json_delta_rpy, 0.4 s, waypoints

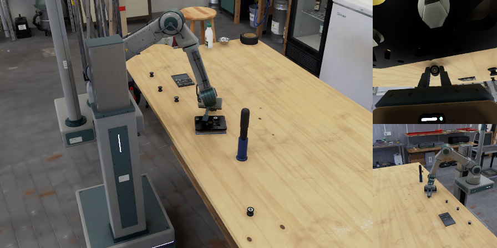R -26 -504 18, 60 -38 -71, 53 85 0, 23. Base. Camera -1564 210 1006, 79 -30 -54, -36 -93 -1

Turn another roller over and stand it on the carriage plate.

{"arm": {"position": {"x": -0.5, "y": 0.1, "z": 7.2}, "grip": 0.00}, "base": {"forward": -0.1, "left": -0.2, "turn_left": 0.0}}
